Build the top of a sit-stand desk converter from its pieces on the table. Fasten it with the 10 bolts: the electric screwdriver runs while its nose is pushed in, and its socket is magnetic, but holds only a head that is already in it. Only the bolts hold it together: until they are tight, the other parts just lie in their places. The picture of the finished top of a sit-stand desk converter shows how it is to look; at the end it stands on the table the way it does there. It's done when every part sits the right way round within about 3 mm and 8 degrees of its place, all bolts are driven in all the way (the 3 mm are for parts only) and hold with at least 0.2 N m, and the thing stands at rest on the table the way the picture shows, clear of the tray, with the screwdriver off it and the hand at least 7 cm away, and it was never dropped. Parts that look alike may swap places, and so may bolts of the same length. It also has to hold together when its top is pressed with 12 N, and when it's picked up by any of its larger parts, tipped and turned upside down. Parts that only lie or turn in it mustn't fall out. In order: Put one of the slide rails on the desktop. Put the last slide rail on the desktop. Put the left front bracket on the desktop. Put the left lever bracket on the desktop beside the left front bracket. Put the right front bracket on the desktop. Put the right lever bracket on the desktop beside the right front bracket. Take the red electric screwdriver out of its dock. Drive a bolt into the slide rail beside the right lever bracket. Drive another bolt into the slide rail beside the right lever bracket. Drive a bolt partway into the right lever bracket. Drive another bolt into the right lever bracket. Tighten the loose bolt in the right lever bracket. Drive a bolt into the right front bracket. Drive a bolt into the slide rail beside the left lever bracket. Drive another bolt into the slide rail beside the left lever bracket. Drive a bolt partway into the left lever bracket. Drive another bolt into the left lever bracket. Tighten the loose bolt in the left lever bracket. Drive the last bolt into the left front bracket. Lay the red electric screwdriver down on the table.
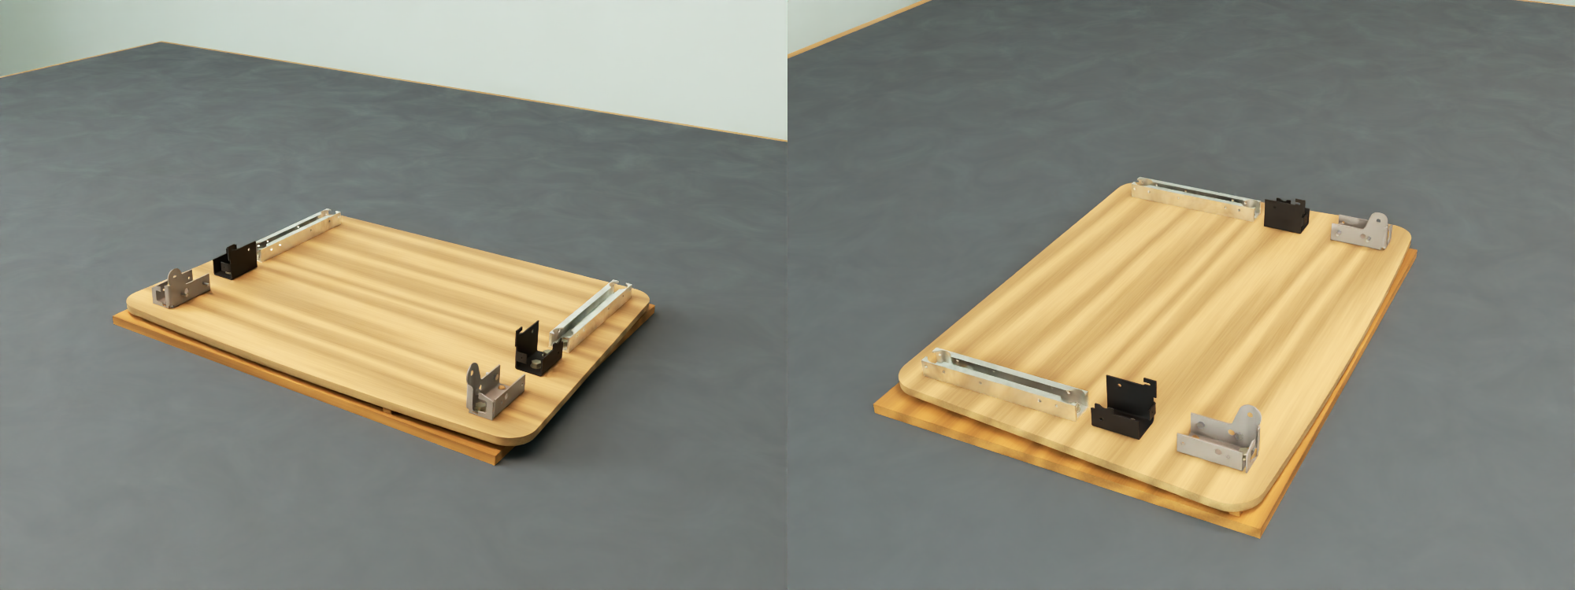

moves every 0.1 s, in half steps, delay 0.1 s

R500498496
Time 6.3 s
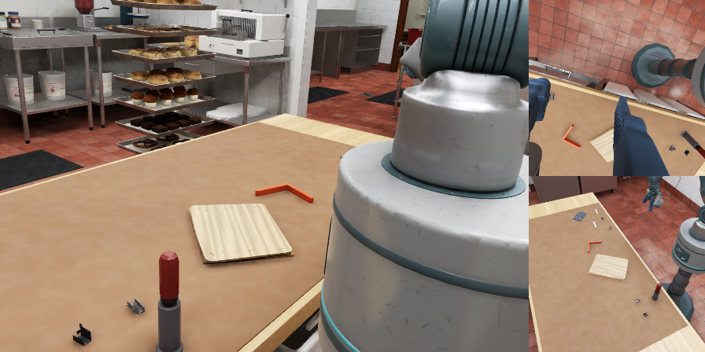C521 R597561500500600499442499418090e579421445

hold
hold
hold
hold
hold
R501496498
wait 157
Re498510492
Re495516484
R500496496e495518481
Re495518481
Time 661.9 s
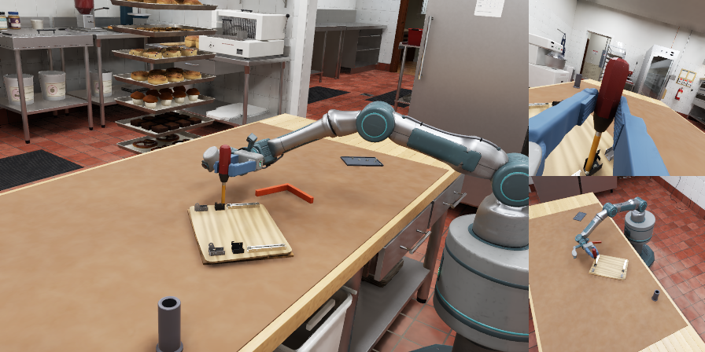C521 R473616561451492413413500549030e586582588

hold
hold
hold
hold
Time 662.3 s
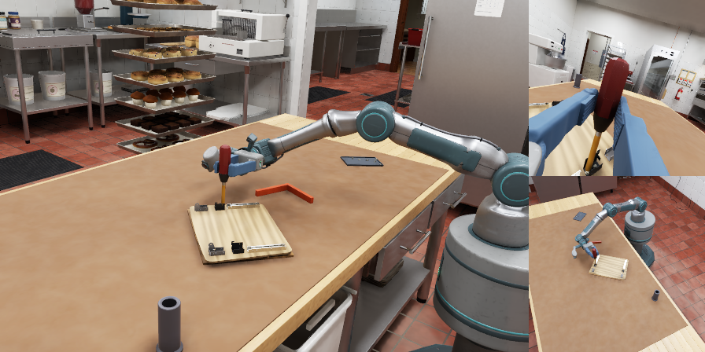C521 R473616561451492413413500549030e586582588

hold
hold
hold
hold
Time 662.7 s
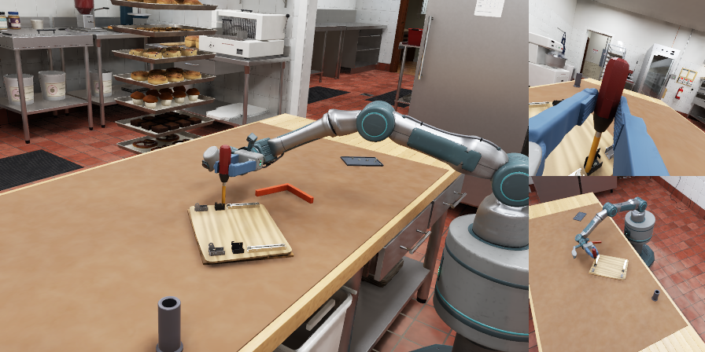C521 R473617562451493413413500549030e587582588

hold
R504504497
R504506497
hold
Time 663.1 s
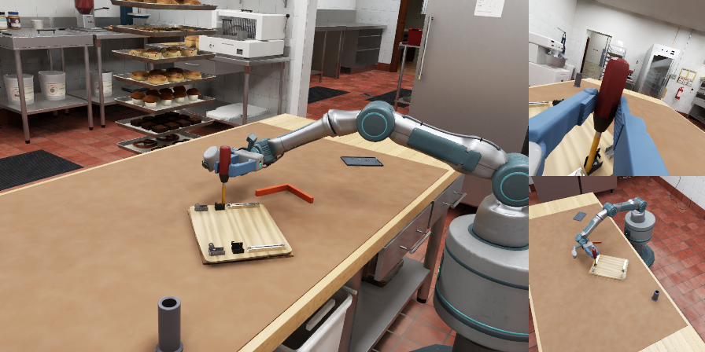C521 R473617562451493413413500549030e587582588

hold
hold
hold
hold
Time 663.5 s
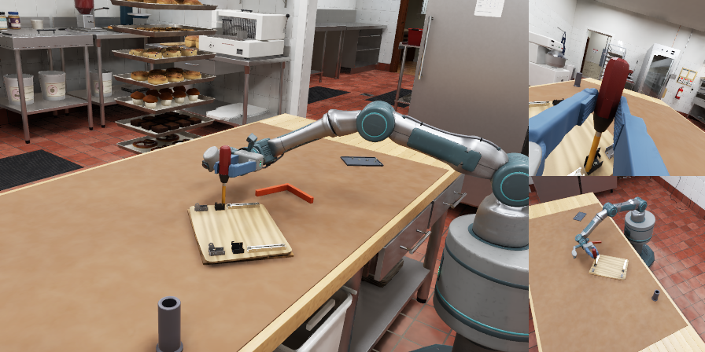C521 R473617562451493413413500549030e587582588

hold
hold
hold
hold
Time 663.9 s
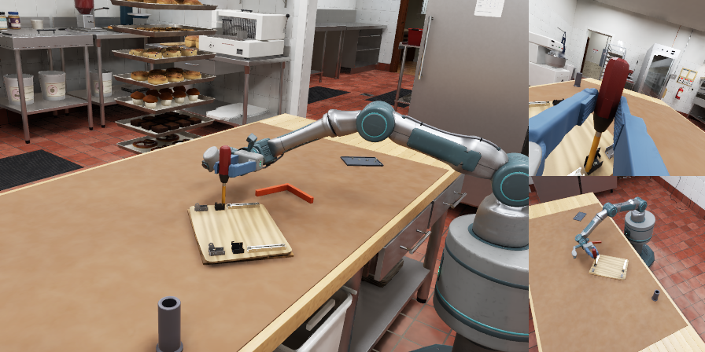C521 R473617562451493413413500549030e587582588

hold
hold
hold
R505506498
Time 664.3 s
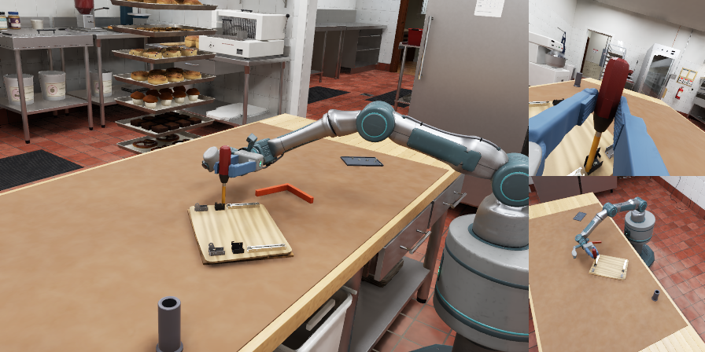C521 R473617562451493413413500549030e587582588

hold
hold
hold
R504506497
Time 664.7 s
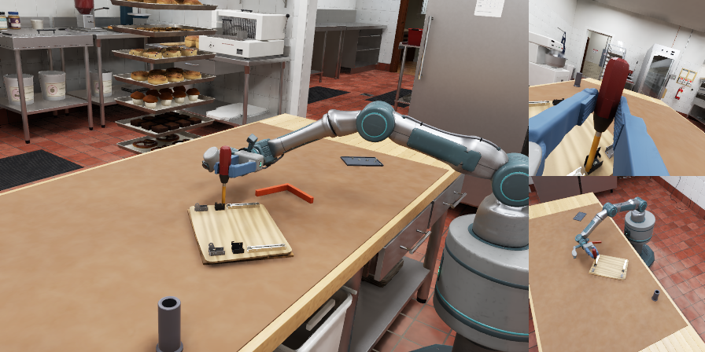C521 R473617562451493413413500549030e587582588

hold
hold
hold
hold
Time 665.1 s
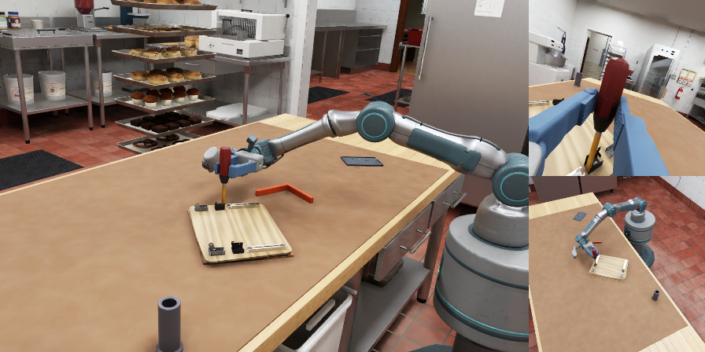C521 R473617562451493413413500549030e587582588

hold
hold
R504506497
hold
